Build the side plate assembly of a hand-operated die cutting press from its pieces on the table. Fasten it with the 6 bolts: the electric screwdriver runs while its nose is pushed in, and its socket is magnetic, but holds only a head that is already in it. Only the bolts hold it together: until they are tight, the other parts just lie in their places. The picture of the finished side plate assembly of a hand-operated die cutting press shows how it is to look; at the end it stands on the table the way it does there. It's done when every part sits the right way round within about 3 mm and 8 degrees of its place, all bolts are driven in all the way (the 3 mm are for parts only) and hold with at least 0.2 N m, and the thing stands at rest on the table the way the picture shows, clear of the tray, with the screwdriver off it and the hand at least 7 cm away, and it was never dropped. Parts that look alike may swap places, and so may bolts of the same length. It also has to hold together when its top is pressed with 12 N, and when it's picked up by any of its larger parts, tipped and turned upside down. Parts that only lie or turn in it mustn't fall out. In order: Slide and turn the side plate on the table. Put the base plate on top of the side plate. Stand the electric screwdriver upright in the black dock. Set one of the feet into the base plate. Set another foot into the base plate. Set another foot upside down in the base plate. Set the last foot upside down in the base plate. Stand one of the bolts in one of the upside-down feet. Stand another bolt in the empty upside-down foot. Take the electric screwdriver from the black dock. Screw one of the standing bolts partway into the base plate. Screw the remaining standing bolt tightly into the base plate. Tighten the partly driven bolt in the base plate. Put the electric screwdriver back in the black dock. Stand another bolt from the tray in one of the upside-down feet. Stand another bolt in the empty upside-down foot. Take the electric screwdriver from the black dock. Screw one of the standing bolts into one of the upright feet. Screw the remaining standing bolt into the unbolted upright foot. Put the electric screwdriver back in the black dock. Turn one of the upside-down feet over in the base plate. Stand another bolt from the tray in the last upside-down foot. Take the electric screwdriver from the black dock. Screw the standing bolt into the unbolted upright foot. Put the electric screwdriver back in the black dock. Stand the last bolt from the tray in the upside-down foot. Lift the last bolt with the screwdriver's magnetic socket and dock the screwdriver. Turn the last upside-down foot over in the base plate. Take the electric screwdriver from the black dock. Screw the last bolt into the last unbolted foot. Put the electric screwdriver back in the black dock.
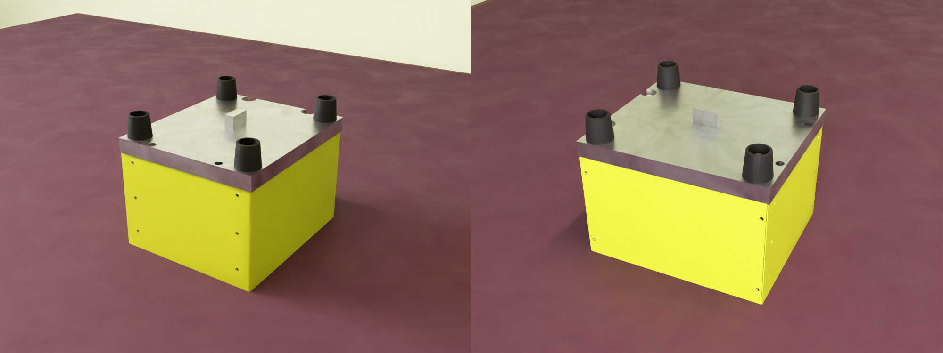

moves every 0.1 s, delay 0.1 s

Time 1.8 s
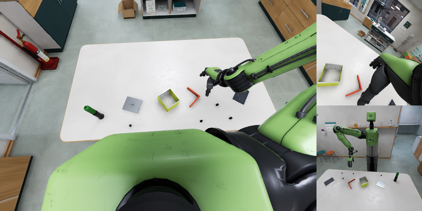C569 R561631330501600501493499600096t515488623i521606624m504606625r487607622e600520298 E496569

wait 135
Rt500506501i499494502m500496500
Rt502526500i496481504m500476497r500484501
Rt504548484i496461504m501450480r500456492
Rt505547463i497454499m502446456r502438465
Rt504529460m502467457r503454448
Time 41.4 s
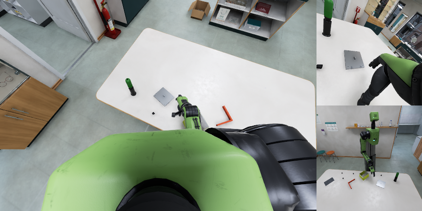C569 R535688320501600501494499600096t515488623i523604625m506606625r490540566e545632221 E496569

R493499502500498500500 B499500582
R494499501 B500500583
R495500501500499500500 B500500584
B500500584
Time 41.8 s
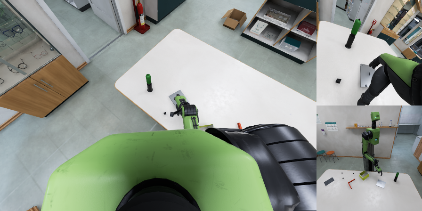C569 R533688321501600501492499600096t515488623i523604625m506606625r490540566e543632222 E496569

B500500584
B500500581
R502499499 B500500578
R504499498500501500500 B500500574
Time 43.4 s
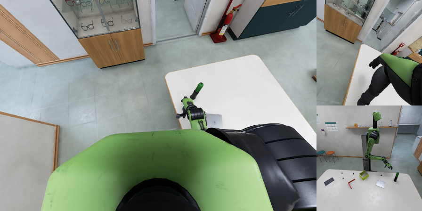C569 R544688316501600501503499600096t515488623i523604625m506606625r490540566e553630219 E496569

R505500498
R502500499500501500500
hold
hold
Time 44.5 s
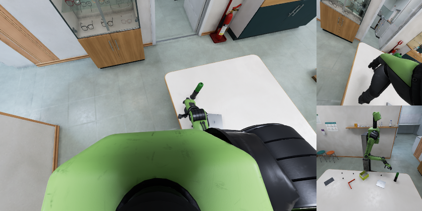C569 R547688315500600500508500600085t515496624i523594627m506598625r490540566e556630218 E496569

R514513496494512504500t500504500m500497500
R518515496494515504500t500506500m500498500
R522516496494516504500t500511501i500497501m500494500r500500498
R524516497494517503500t500499500i501500500m500499500r500501500
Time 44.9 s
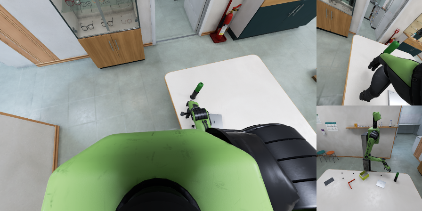C569 R553694313493599492525509596075t515503624i523593625m506593625r490540566e560629221 E496569

R525515497494517502500r500500501
R525513497495517502500i500501500r500500501
R526513496496517501500
R527512495496517501500
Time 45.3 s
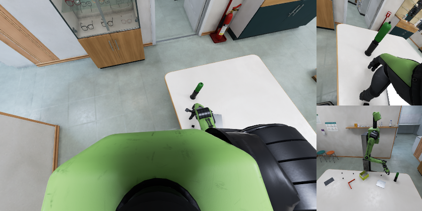C569 R563701311486598487548518586076t515502624i524592625m506592625r490540566e566629224 E496569

R527510495496518501500
R528508495497518500500
R528508495497518500500
R530508495498518499500
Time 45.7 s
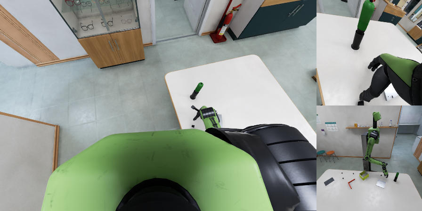C569 R574705309482597486569523569076t515501624i523592626m506592625r490540566e571628227 E496569

R531507496498518498500
R531506496499518498500
R530505496499518498500
R531503495499517497500
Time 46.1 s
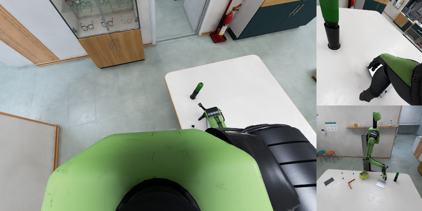C569 R587708307480597489585523547076t515501624i523592626m506592625r490540566e576626231 E496569

R530501495500517497500
R530501495500518497500
R531501495501518496500
R533499494501517495500
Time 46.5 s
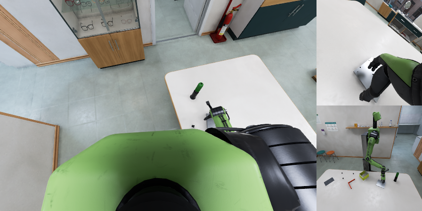C569 R600710305482598494595519523076t515501624i523592626m506592625r490540566e580625234 E496569

R533498492501517495500
R532497492502516495500
R528497494502515495500
R521497496501511496500
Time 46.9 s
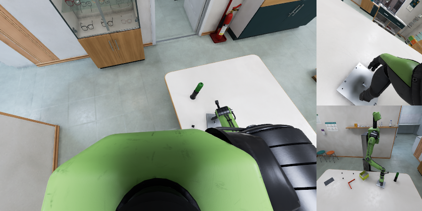C569 R613709302488599500599512500076t515501624i523592626m506592625r490540566e585623236 E496569

R514497498501507497500
R507498499
hold
hold
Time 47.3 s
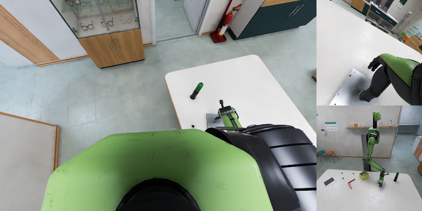C569 R619708301491600503599509491076t515501624i523592626m506592625r490540566e587622238 E496569

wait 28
R500501499
R500504499500500500500
R500508498500500501500
R499513498500500502500
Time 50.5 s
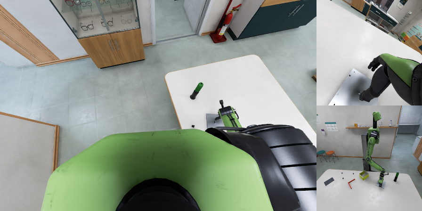C569 R619709301491600502599509491076t515501624i523592626m506592625r490540566e587622238 E496569

R498516497500500502500
R498516497500500502500
R498514497499500502500
R499511498
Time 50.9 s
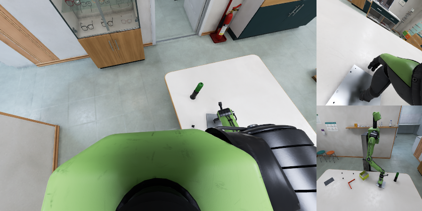C569 R618715300488599502599512491076t515501624i523592626m506592625r490540566e584623240 E496569

R500508499500500501500
R500505499
R500503500
hold
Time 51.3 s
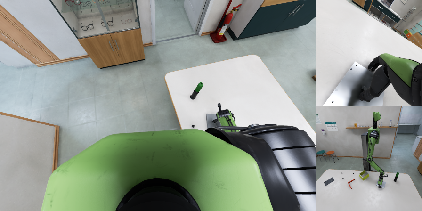C569 R618719299487599502599513491076t515501624i523592626m506592625r490540566e583624242 E496569

R500501499
hold
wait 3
Rt500505500i500496500m500495500
hold
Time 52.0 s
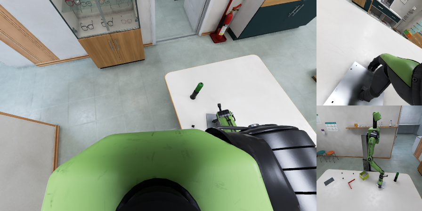C569 R618719299487599502599513491076t515501624i523592626m506592625r490540566e583624242 E496569

Rt500505500i500496500m500495500
Rt500505500i500496500m500495500
Rt500505500i500496500m500495500
Rt500499500i500495500m500495500
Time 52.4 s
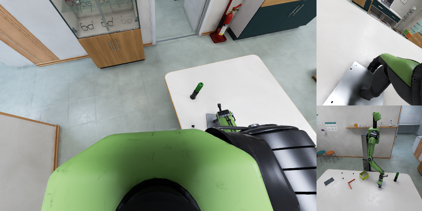C569 R618720299487599502599513491064t515507624i523587626m506585625r490540566e583624242 E496569

Ri500496500m500500501
Ri500495500
Rt500501500i501500500m500499500
Rt501510500i500497500m500496499r500500499
Rt501521499i499492499m500491498r500500497
Rt502529497i499486499m500486497
Rt502527496r500500497
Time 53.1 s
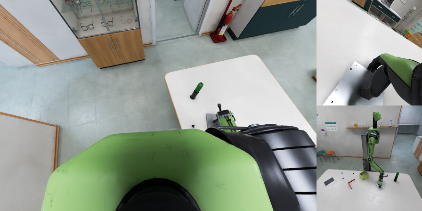C569 R618720299487599502599514491060t515508624i524582625m506583625r490540565e583624242 E496569

Rt502528496i499485498m499485497r500500497
hold
Rr500500497
Ri499486498
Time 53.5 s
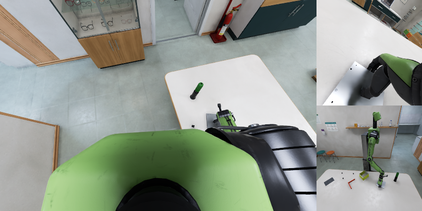C569 R618720299487599502599513491058t515508625i524581625m506582625r490540561e583624242 E496569

Rm500486497r500501497
hold
Rr500501498
Rr500501498
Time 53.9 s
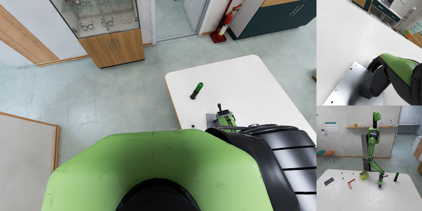C569 R618720299487599502599513491058t515508625i524581625m506582625r490541557e583624242 E496569

Rr500501499
Rr500502499
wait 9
Rt501528495
hold
hold
R499499501t501528496
hold
R498498501
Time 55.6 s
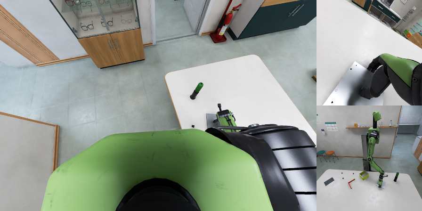C569 R618719299487599502599513491058t515508624i524581625m506582625r490544556e583624242 E496569

R497497500
R497496500
R498495501
R498495501
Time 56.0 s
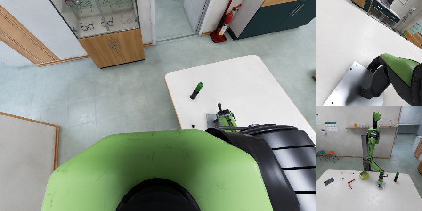C569 R618718299487599502599513491058t514508624i524581625m506582625r490544556e583624241 E496569

Rt502528496
hold
R498499501
hold
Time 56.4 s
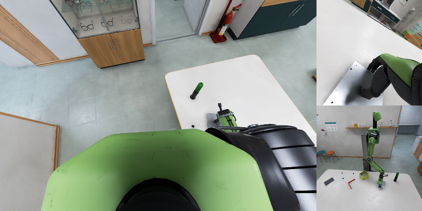C569 R618717299488599502599512491058t514508624i524581625m506582625r490544556e584624240 E496569

hold
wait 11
Rt503528496
hold
hold
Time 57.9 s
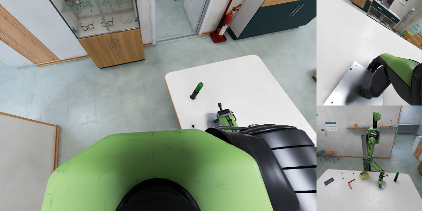C569 R618717299488599502599512491058t515508624i524581625m506582625r490544556e584623240 E496569

hold
Rt501528496
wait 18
Rm499487498
hold
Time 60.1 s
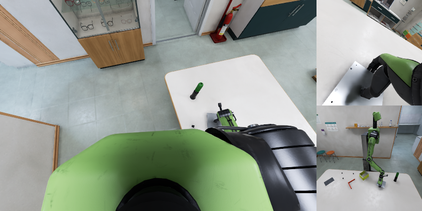C569 R618717299488599502599512491058t515508624i524581625m506581625r490544556e584623240 E496569

Rt501528496
hold
R498498500500499501500
R498494500501499500500
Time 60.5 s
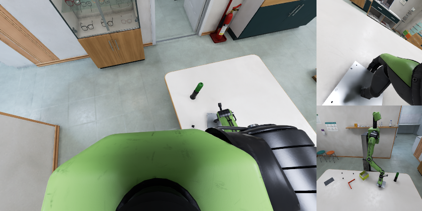C569 R618717299488599502599512491058t515508624i524581625m506582626r490544556e584623240 E496569

R497490502
R496486506501499500500
R496484517500497500500m500486497
R496483529500496500500
